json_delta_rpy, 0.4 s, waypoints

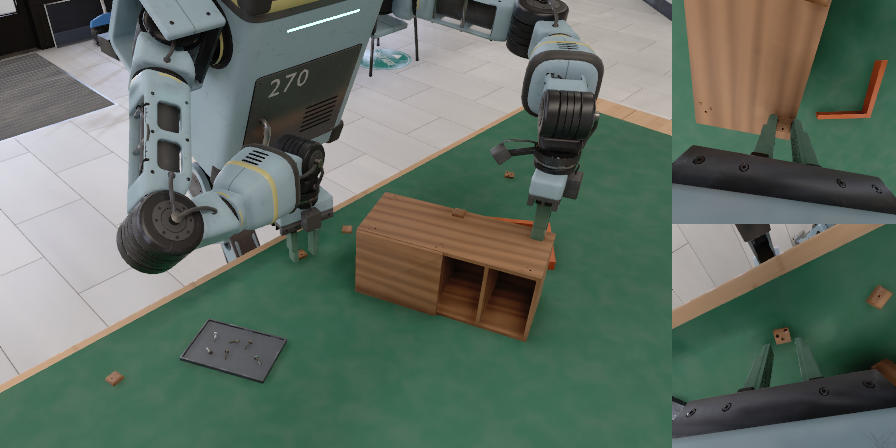R 218 -126 22, 0 1 -100, 18 98 1, 31. L 574 95 150, 0 0 -100, -35 94 0, 20. Base. Camera 945 -726 752, -59 56 -58, 69 72 -1

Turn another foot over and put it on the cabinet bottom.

{"right": {"position": {"x": -0.2, "y": 0.5, "z": -10.2}, "rotation": {"roll": -0.1, "pitch": -0.1, "yaw": -0.4}}, "left": {"position": {"x": -0.2, "y": -0.5, "z": -1.9}, "rotation": {"roll": -0.1, "pitch": 0.1, "yaw": 0.0}, "grip": 0.09}, "base": {"forward": -0.1, "left": 0.1, "turn_left": 0.0}}
